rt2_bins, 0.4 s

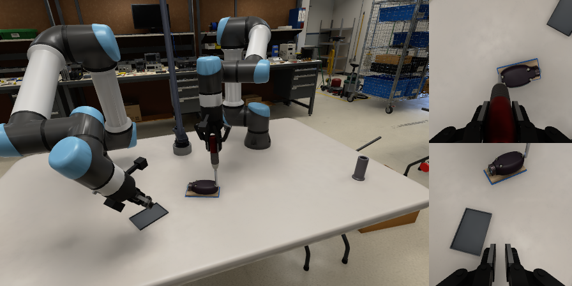R 555 -199 137, -38 41 -83, 74 67 0, 12. L 417 59 218, 3 1 -100, -58 -81 -3, 30. Camera 1144 -149 581, -87 25 -43, 30 95 -4

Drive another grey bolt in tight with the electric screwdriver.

0 128 128 128 128 128 128 218 128 128 129 128 128 128 195
